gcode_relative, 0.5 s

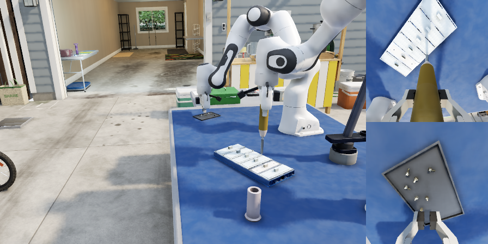R 490 -668 803, 0 0 -100, -6 100 0, 8. L 330 -36 977, 0 -1 -100, -27 -96 1, 35. Camera 710 1047 1322, -5 -94 -33, -100 6 -3

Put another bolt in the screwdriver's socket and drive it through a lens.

T1 G91 G1 X0.0 Y0.0 Z0.0 A0.0 B0.0 C0.0 S9.0
T2 G91 G1 X0.9 Y0.1 Z-1.6 A0.0 B0.0 C0.0 S24.6
